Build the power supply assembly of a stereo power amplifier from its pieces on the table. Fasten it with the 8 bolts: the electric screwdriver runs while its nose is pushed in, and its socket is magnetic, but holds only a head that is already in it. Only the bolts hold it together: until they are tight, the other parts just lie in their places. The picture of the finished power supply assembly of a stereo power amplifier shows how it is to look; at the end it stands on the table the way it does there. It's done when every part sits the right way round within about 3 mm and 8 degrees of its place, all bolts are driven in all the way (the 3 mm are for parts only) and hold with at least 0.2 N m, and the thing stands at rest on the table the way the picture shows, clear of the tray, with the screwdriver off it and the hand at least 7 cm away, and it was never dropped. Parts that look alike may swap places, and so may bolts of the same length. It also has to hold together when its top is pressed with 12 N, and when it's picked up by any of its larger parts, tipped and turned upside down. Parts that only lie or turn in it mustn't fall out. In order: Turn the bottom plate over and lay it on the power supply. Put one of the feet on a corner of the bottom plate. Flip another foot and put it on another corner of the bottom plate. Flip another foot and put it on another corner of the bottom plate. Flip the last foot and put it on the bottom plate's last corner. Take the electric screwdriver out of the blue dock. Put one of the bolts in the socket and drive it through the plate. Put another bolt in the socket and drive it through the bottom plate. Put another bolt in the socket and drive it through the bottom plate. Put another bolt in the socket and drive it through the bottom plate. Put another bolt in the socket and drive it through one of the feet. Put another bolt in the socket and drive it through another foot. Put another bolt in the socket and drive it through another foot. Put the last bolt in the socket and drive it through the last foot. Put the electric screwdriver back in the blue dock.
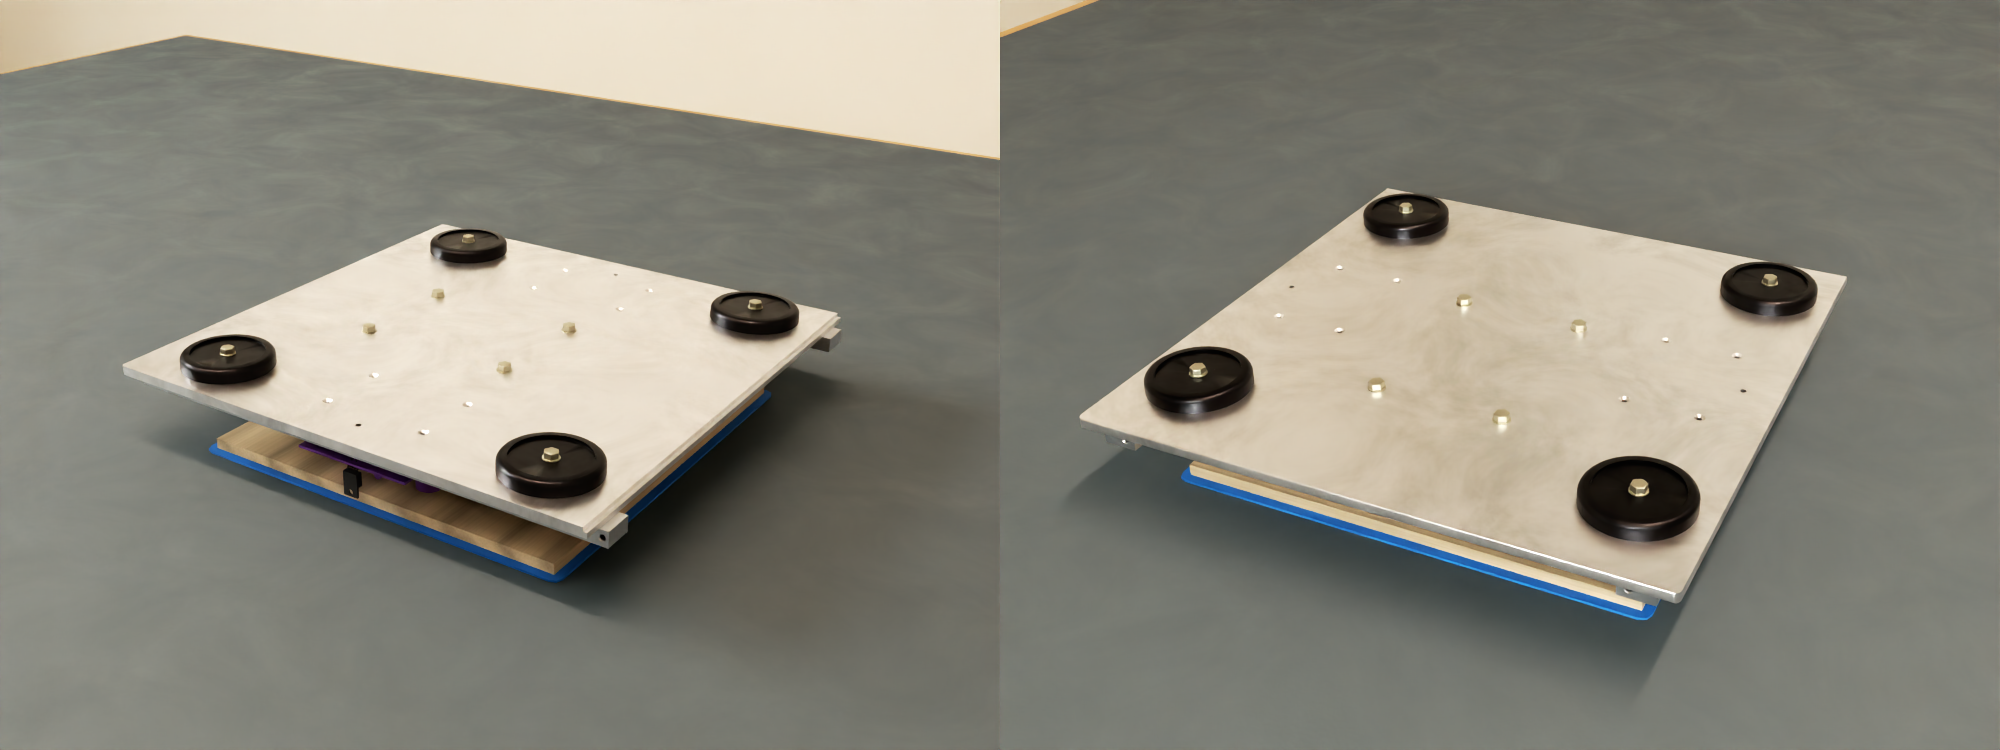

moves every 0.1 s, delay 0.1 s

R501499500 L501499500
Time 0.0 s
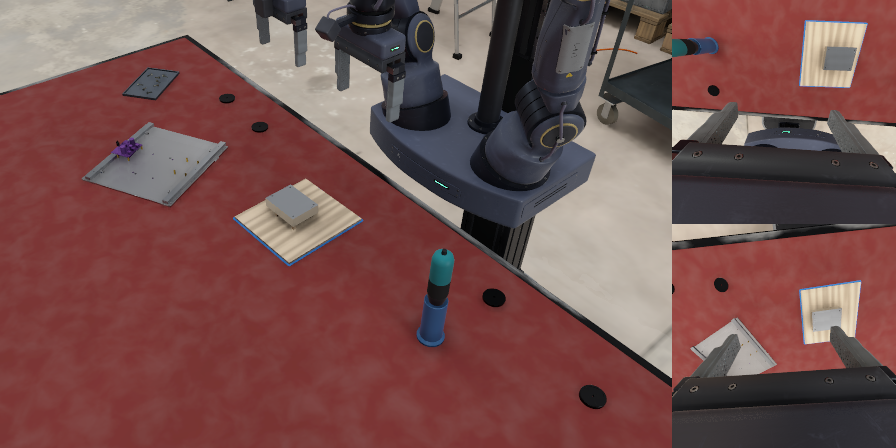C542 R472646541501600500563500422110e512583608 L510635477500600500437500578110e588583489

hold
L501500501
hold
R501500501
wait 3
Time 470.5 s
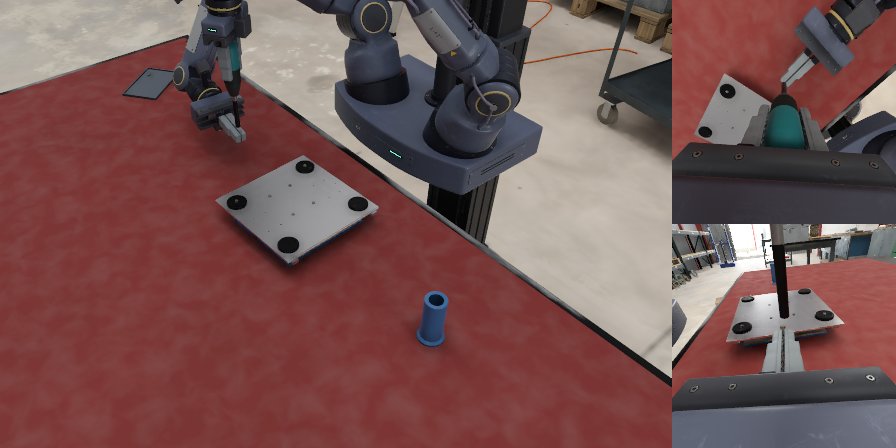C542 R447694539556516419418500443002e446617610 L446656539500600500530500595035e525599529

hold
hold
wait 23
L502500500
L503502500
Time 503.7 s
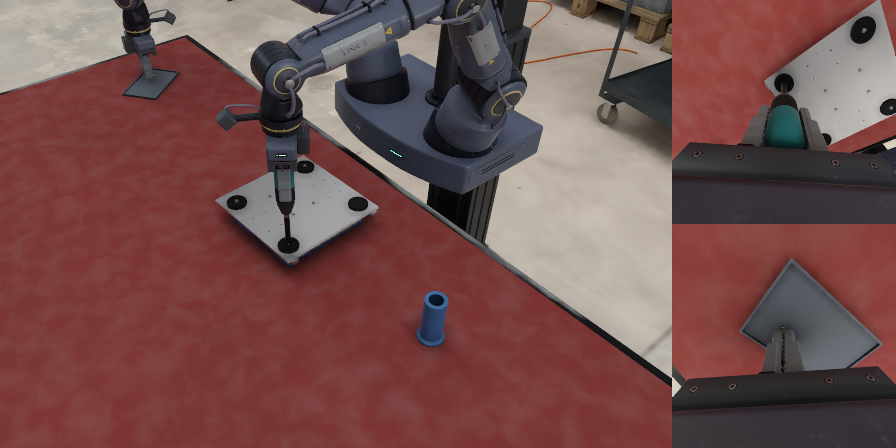C542 R370717644500600500549500413002e440626628 L476674469500600500496500600035e545596501

hold
hold
hold
hold
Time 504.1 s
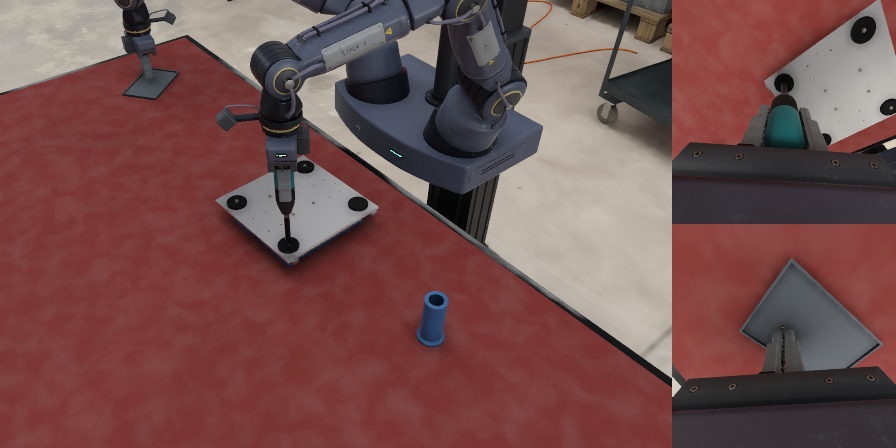C542 R370717644500600500549500413002e440626628 L476675469500600500496500600035e545597501

hold
hold
hold
hold
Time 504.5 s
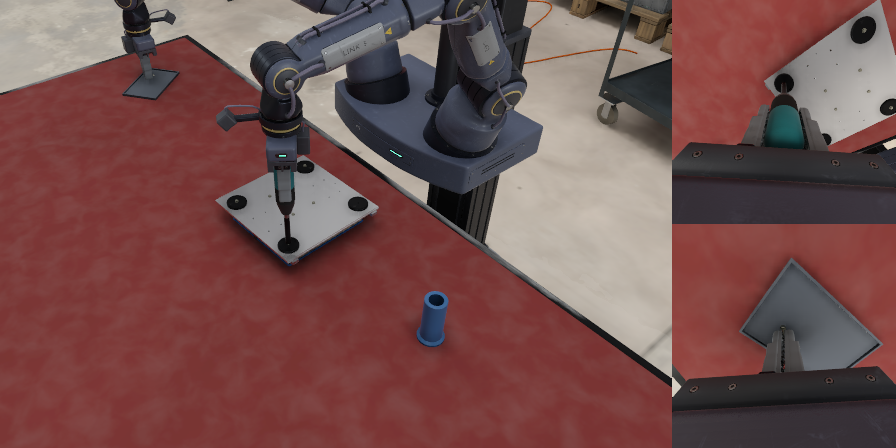C542 R370717644500600500549500413002e440626628 L476675469500600500496500600035e545597501

hold
hold
hold
hold
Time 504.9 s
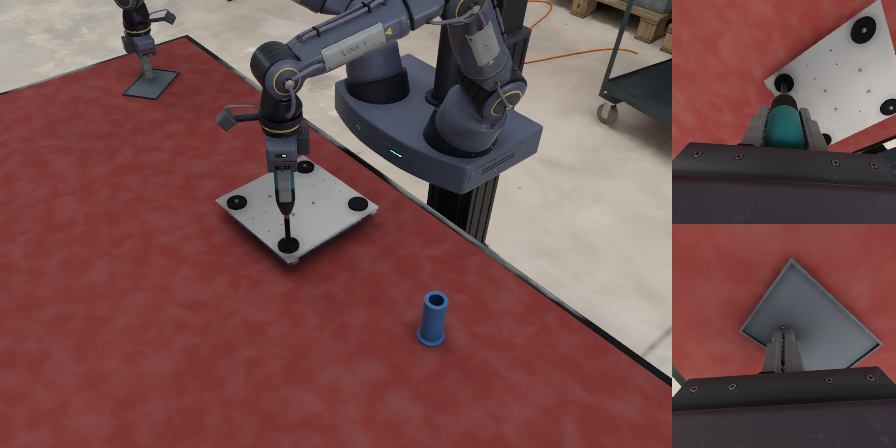C542 R370717644500600500549500413002e440626628 L476675469500600500496500600035e545597501

hold
hold
hold
hold
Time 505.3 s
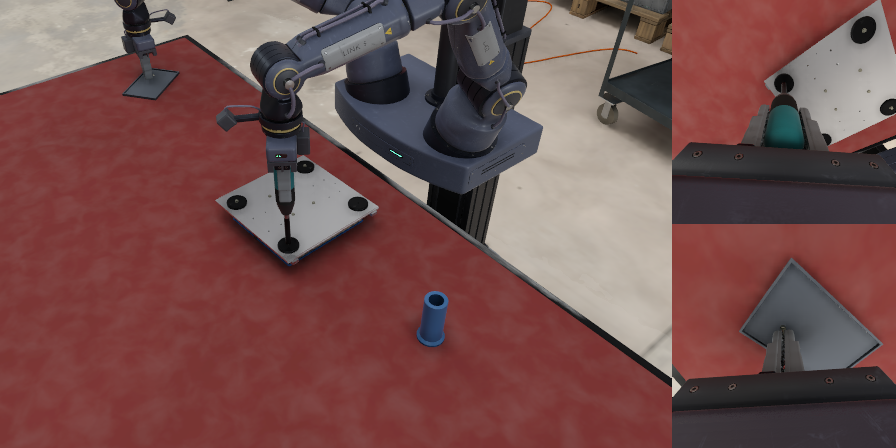C542 R370717644500600500549500413002e440626628 L476675469500600500496500600035e545597501

R501496500 L501503500
R501490499 L501504500
R502485498499501499500
R504485496498503497500
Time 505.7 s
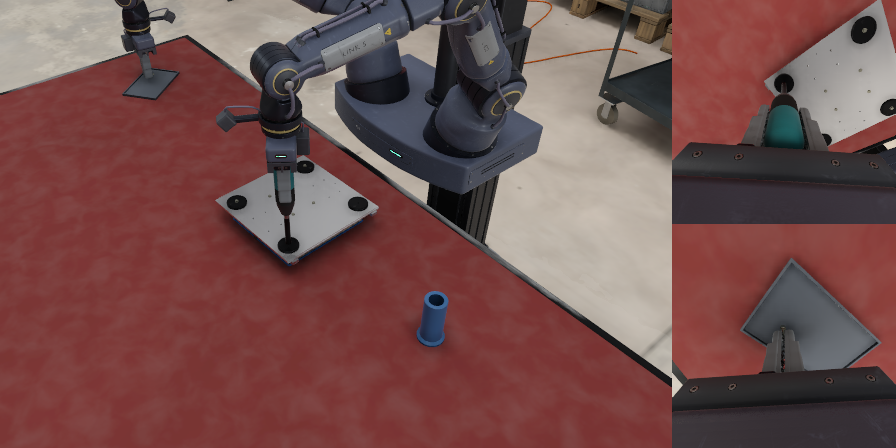C542 R370715644500600500549500413002e440625628 L476675469500600500496500600035e545597501

R507487493496506493500
R511488488495508490500 L501503500
R516490483494510489500
R520489477494510488500
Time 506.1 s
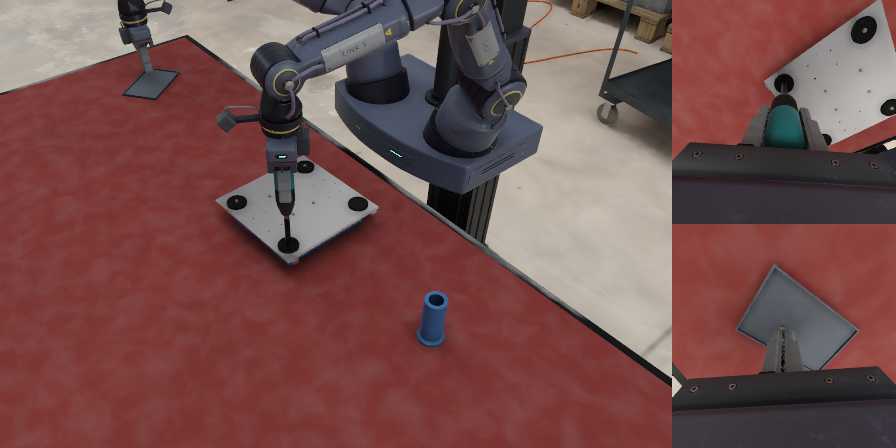C542 R373710641509599494542491410002e440625629 L476675469500600500496500600035e545597501

R522490473495510487500
R523491468495510486500 L501503500
R526492464495510486500 L501504500
R529491461496510486500e503493485
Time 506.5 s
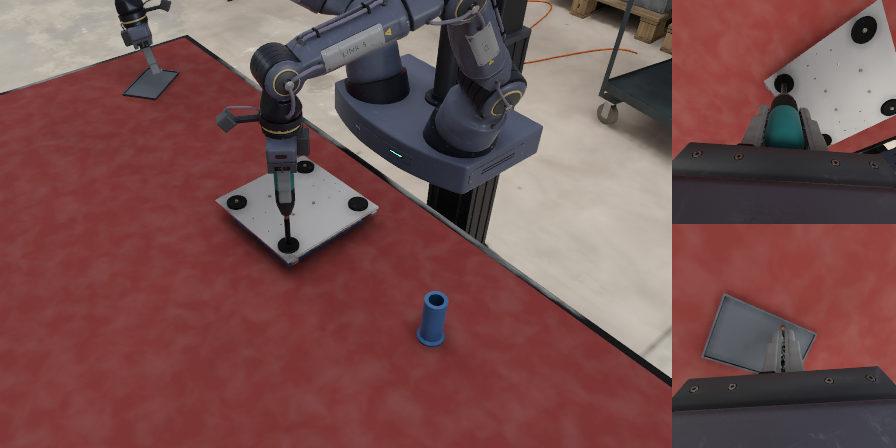C542 R381706630527595484524477406002e440625627 L476675469500600500496500600035e545597501

R531491458496509487500
R531494457497508487500 L502504500
R531495457497508487500
R531494457497508487500
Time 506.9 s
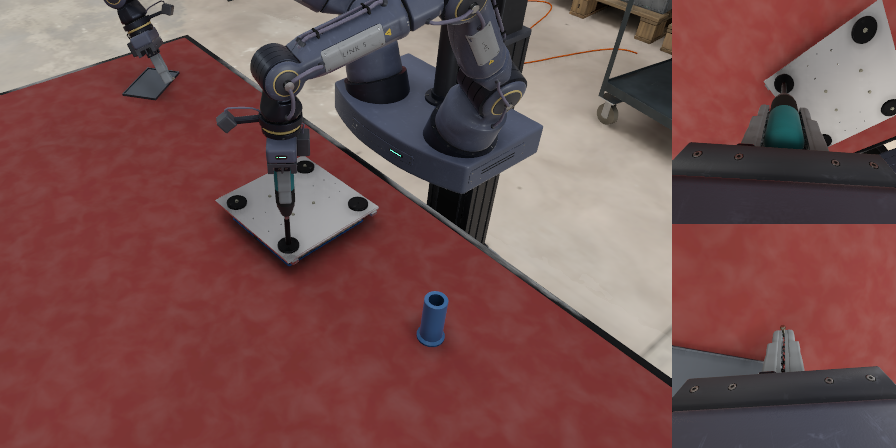C542 R394703612542587474506469405002e442621621 L476676469500600500496500600035e545596501

R531494459498507487500
R532496460498507487500
R532497460499507487500
R531497459499506487500
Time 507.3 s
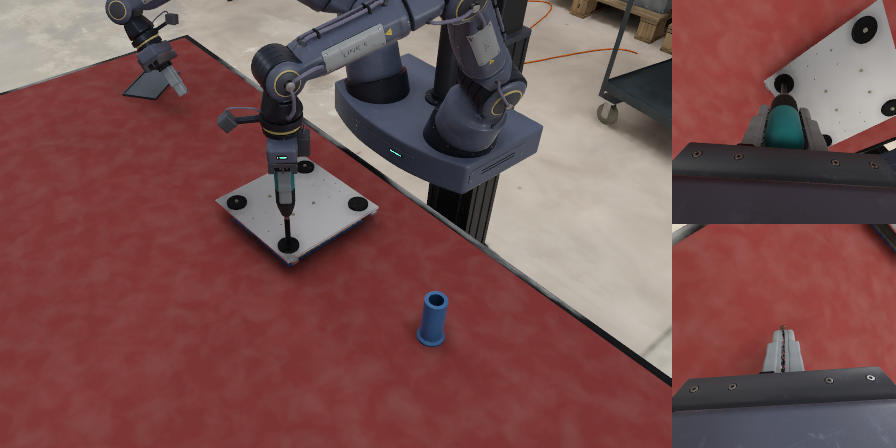C542 R407701594555577466488467406002e444618616 L476676469500600500496500600035e545596501

R530496459499506487500
R530495459499506487500e503500484
R531494459499506486500
R531494459500506485500
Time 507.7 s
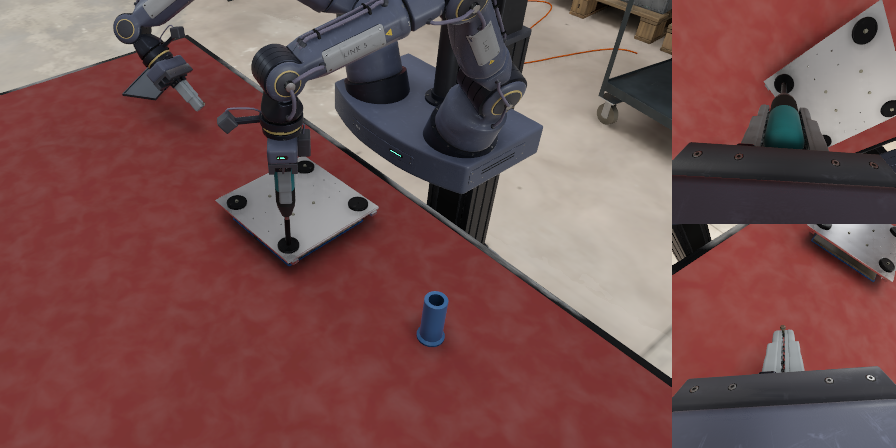C542 R420700576565564460473470408002e446617610 L476676469500600500495500600035e545596501

R530494459500505485500
R530495458500505485500 L502504500
R529495461500505484500 L502504499
R528495464500505484500
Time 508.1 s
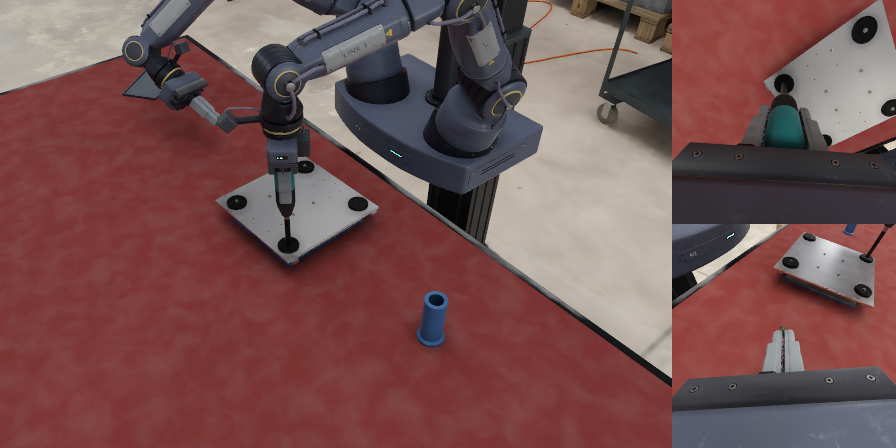C542 R434697557575548455460478411002e446618603 L476676469500600500496500600035e546596501

R526496468501504483500
R522496474501504483500 L501503500
R516496482501503485500
R513496487501502487500
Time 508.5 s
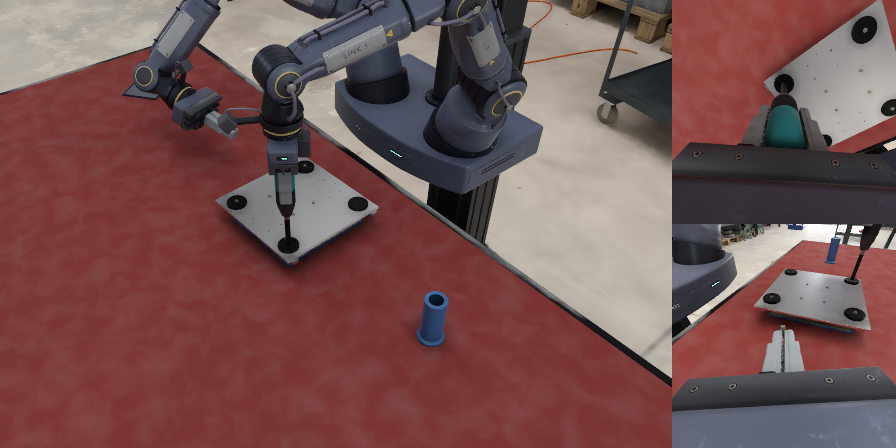C542 R444696544582529450451491414002e445622598 L476676469500600500496500600035e546597501

R509496491500502490500e499508493
R507496495500501494500
R504497497
R502498499500500499500
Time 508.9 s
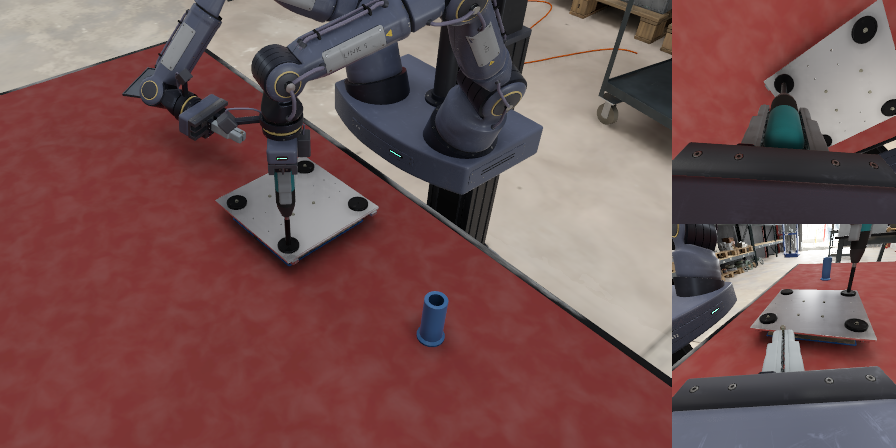C542 R448694539584517448448500415002e444626596 L476676469500600500496500600035e546597501

hold
hold
R501500500
hold
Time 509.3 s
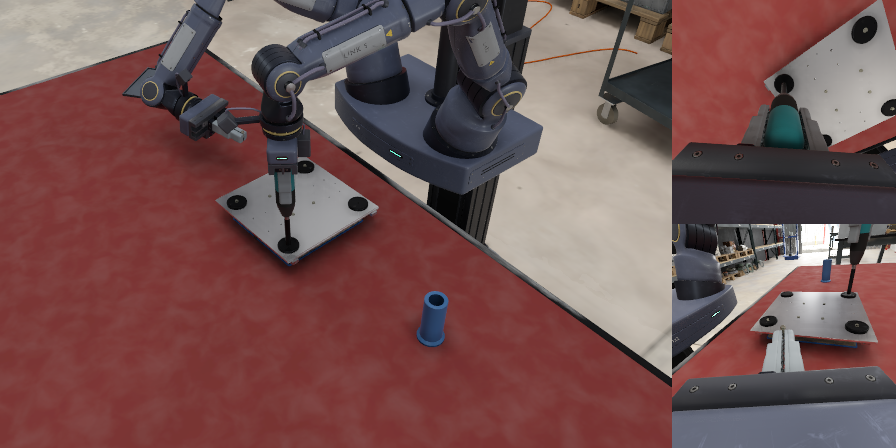C542 R449694539584516448448500415002e444626596 L476676469500600500496500600035e546597501

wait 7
L501501500
L501499500
L501494501
L500489502
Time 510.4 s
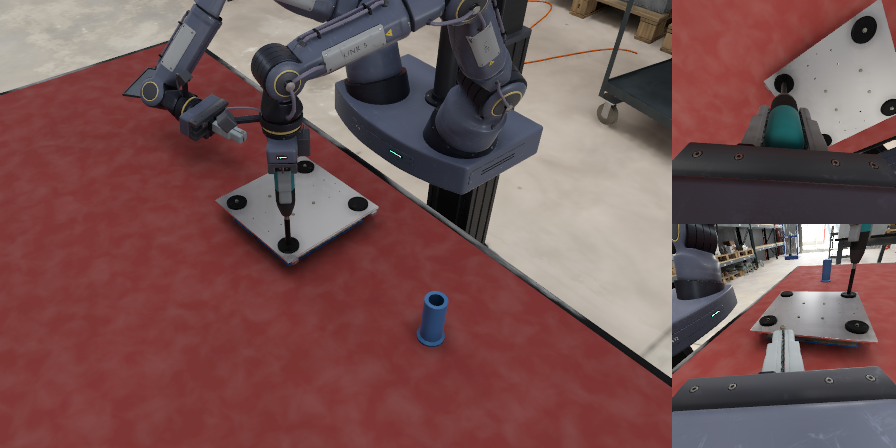C542 R449694539584516448448500415002e444626596 L476675469500600500496500600035e546597501

L496480514
L491473529
L486475539
L483479543
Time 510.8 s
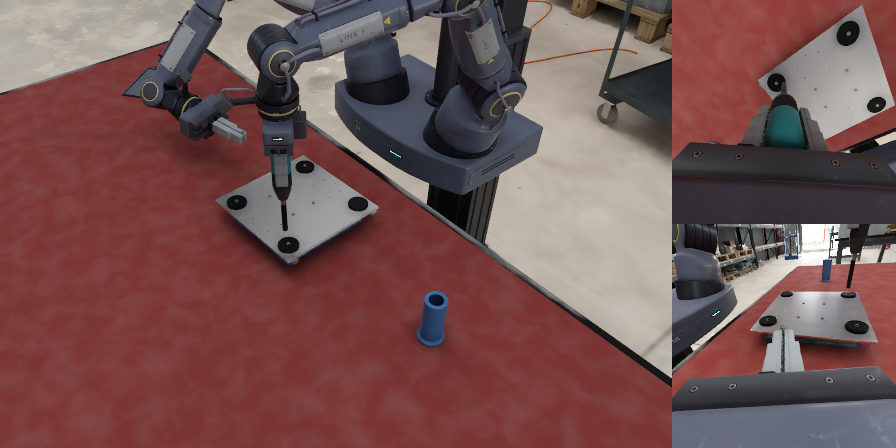C542 R449694539584516448448500415002e444626596 L474668475500600500496500600035e546594504

L481482546
L480484548
L480483548
L481481547
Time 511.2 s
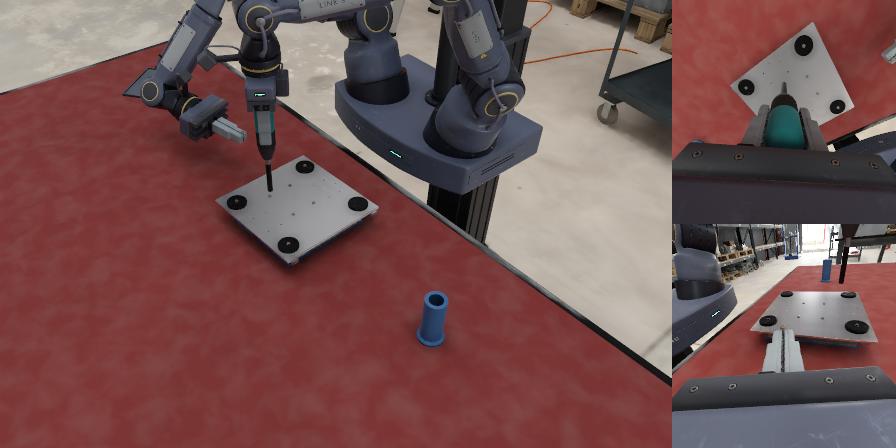C542 R449694539584516448448500415002e444626596 L466660494500600500496500600035e542593511

L482484547
L482488548
L481492549
L482494549
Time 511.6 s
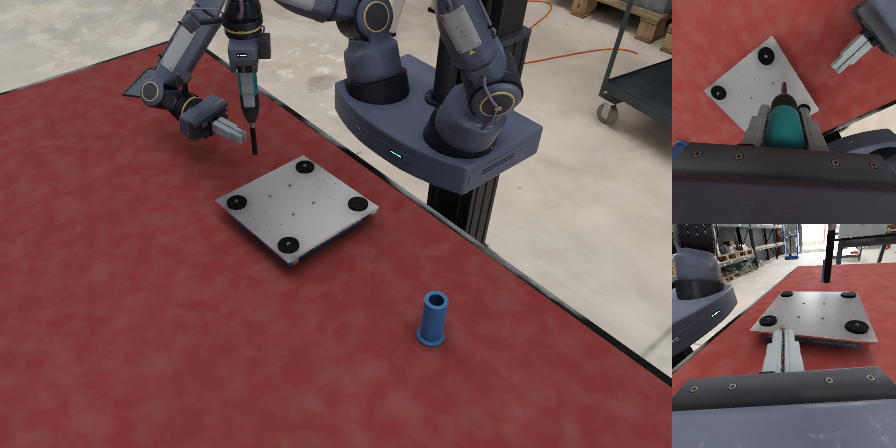C542 R449694539584516448448500415002e444626596 L457654515500600500496500600035e536593520

L483497545
L485499539
L489504527
L494508515
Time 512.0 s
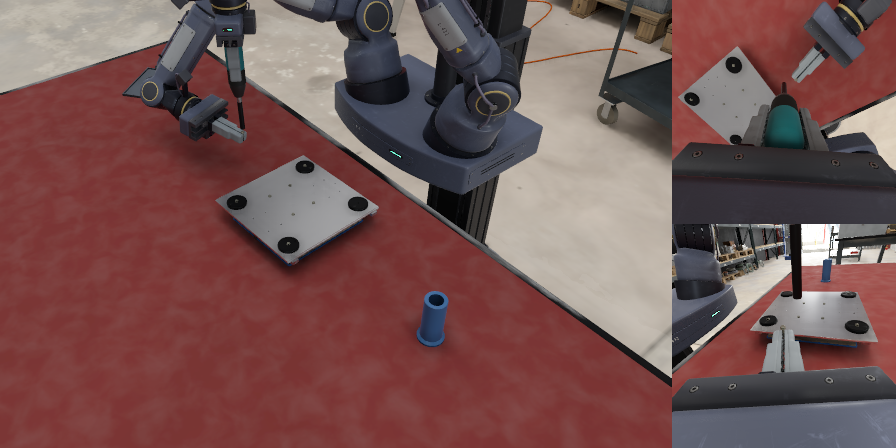C542 R449694539584516448448500415002e444626596 L449653535500600500496500600035e527596529

L498506506
hold
hold
L502498500
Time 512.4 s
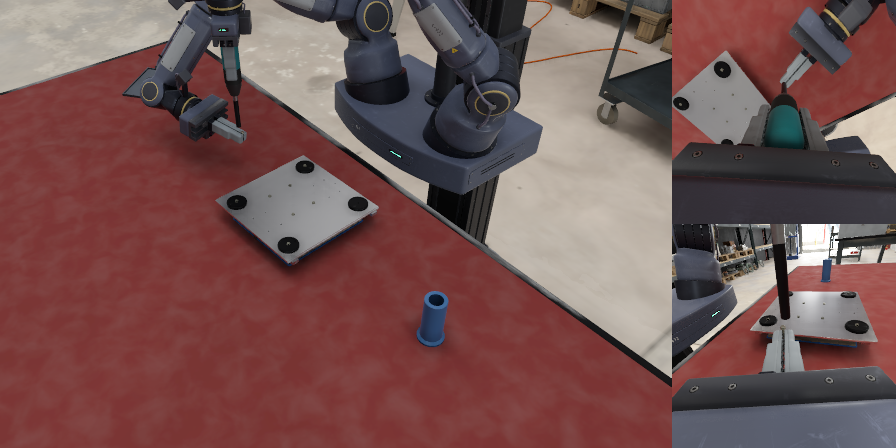C542 R449694539584516448448500415002e444626596 L447656539500600500496500600035e525597531

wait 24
L503501500
L504503500
L505504500
R501499500 L505504500
